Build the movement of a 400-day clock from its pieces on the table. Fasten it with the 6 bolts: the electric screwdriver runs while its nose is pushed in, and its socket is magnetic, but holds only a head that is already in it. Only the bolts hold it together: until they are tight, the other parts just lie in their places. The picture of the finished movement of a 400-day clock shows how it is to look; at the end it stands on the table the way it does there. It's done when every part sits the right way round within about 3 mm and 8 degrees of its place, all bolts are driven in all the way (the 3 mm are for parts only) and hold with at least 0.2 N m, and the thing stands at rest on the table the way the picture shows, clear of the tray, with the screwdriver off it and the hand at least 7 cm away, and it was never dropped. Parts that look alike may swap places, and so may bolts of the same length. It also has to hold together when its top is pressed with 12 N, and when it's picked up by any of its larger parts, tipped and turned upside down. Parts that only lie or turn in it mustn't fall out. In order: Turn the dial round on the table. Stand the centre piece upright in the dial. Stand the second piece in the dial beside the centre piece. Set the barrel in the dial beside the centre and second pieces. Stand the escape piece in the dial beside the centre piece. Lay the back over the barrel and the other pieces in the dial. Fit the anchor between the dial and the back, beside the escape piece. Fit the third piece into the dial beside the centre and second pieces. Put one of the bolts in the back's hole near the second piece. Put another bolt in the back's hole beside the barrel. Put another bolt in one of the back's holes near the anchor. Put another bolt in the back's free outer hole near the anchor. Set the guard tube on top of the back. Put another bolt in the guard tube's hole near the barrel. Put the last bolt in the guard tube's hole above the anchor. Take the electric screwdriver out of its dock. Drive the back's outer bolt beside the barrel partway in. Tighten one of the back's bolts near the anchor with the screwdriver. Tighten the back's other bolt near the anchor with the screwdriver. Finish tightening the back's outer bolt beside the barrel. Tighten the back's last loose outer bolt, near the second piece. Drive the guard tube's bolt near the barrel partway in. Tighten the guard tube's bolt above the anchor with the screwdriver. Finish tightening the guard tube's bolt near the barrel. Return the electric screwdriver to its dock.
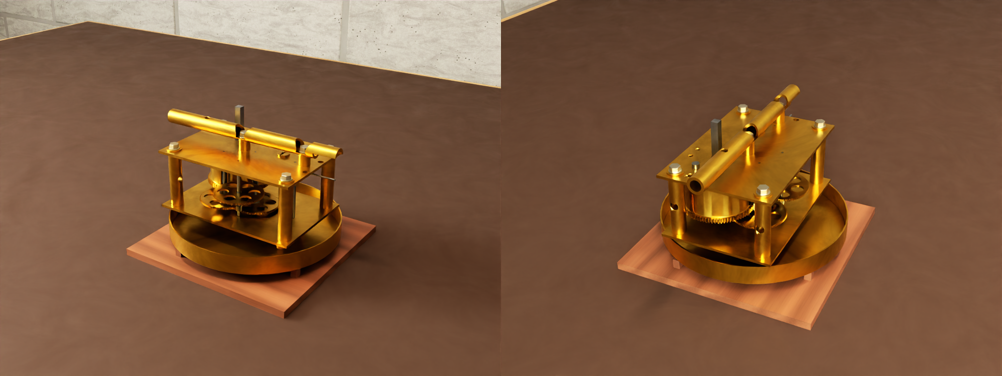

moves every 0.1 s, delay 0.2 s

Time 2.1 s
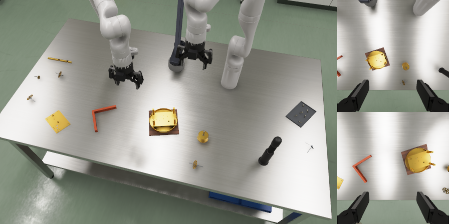C556 R450737440500600500597500475086e417642511 L520714449500600498597499476085e580635499

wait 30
R502503499500502500460 L501498499500498500500
R507509496500507500460 L503494498500494500500
R513516494500512500460 L505489495500490500500
R517521492500516500500 L508485492500485500500
R518523491500517500460 L512485489500482500500
R518523490500517500500 L515488487500481500500
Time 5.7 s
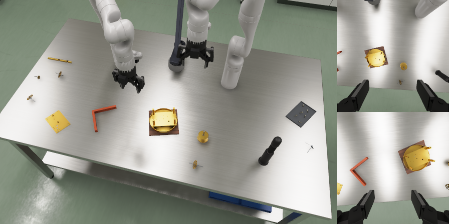C556 R454742438500600500593500463059e418643508 L522711447500600498599499486085e580635499

R518522490499517500500 L516493486500481500500
R518522490499517500500 L517498486501481500500
R518522490500517500500 L516503486500481500500
R518523489500517500500 L515507486500482500500
R518523490499517500500 L513510488500482500500
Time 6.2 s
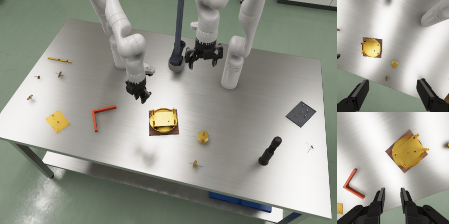C556 R463754433499600501577501436031e424647498 L530707440501600499598500521085e581635499

R518522491499516500500 L513513488500482499500
R517520491499515500500 L511515490500483500500
R518522490500516500500 L511516491500483500500
R518523490500517500500 L510517492500483500500
R518523491500517500500 L508518493500483500500
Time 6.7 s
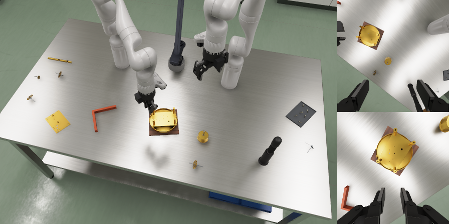C556 R472766428499600501554501416031e432653490 L536713434501600500586499551085e581635499

R518523490499517500500 L507518494500483500500
R518523490499517500500 L507519494499482500500
R519524490499517500500 L506520494499482500500
R518523489499517500500 L505521495500482500500
R517521492500515500500 L505521496500482500500
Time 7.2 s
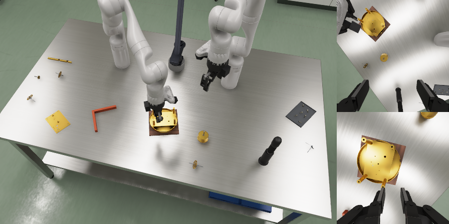C556 R481778423499600501525501403031e442660482 L540723431501600500565499576085e581635497

R511514494500510500500 L505522496500482500500
R507507497499506499500 L504521497499482500500
R502503498 L503521498500483500500
L502518499500485500500
L502513499500490500500
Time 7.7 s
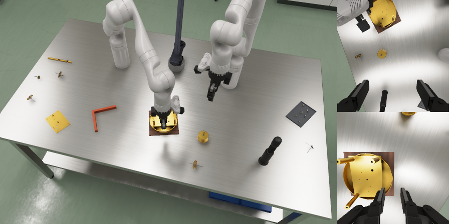C556 R487786419500600501505501400031e450667477 L543734428502600501537499593085e580636495

L501506499499495500500
L500502500499498500500
L500500500
hold
hold
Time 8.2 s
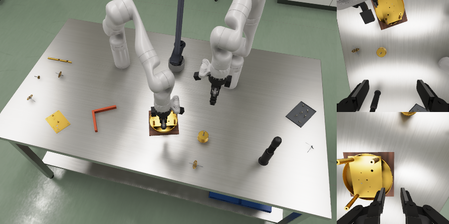C556 R487786420500600500505500400031e449667477 L543739428502600501524499597085e579636493

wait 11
R500500500500500500484
R500505500
R500511500
R500520501
R500527501
R500528501
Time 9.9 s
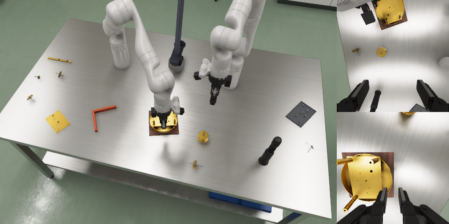C556 R487788420500600500505500400013e450668476 L543739428502600500524499597085e579636494

R500525501
R500517499
R500515500
R500511501
R500505500500500500486
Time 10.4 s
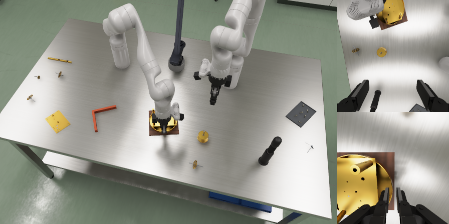C556 R488800420500600501505501400015e452673472 L543739428502600500524499597085e579636494

R500502500
hold
hold
hold
hold
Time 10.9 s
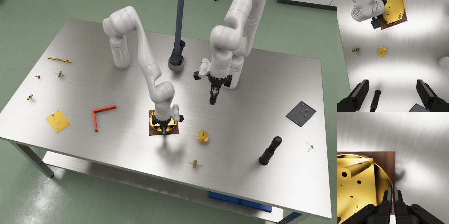C556 R487803420500600501505501400002e452674471 L543739428502600500524499597085e579636494

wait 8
R500500500500499500500e488503494
R502500500500495500500
R504500501500491500500
R507500502501487500500
R509500503501484499500
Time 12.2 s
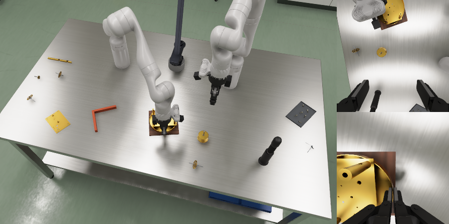C556 R488803420500600500507500400002e450675469 L543739428502600500524499597085e579636494

R510500505501482499500
R509500505500481500500
R508500506501482500500
R508499507501482500500
R507499506501483500500
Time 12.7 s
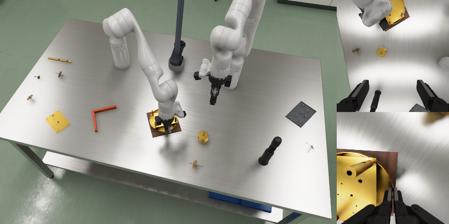C556 R492803421500600500533500406002e449676469 L543739428502600500524499597085e579636494

R507499505500485500500
R506499506500484500500
R506500508501483500500
R506499508501482500500
R506499508501482500500
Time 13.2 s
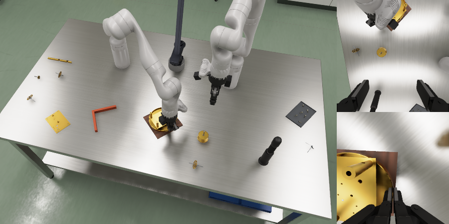C556 R496803425500600500559500419002e449676468 L543739428502600500524499597085e579636494

R506499509500482500500
R505500509500483500500
R504500510500482500500
R503500510501482501500
R503500511501482501500
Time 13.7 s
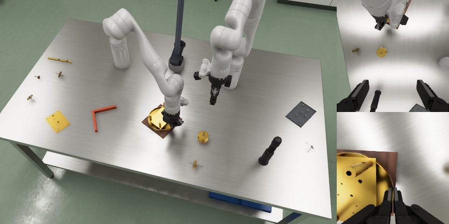C556 R499803429500600500581500441002e448676468 L543739428502600500524499597085e579636494

R503500512501482500500
R502500512500482500500
R502500512500482500500
R500500512501482500500
R499500512501482501500
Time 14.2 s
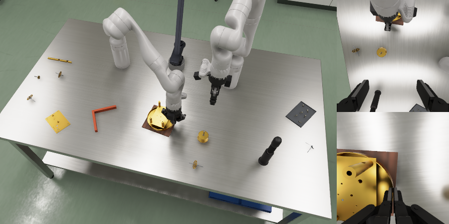C556 R501803435500600500595500469002e447676468 L543739428502600500524499597085e579636494

R500500512500482501500
R500500513500482500500
R498500513500482500500
R497500512501483501500
R497500511501484501500
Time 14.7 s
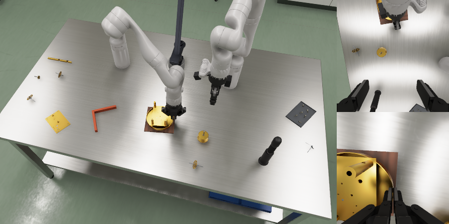C556 R501803442500600500600500500002e444674468 L543739428502600500524499597085e579636494

R496500510501485500500
R496500511500484500500
R495500511500483501500
R495500510500482501500
R494500509500481501500
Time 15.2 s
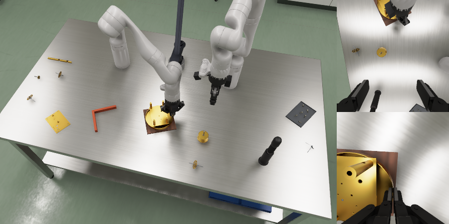C556 R500803448500600500596500527002e441673468 L543739428502600500524499597085e579636494

R495500508501482500500
R496500507501483500500
R497500505500487501500
R499500504500491501500
hold
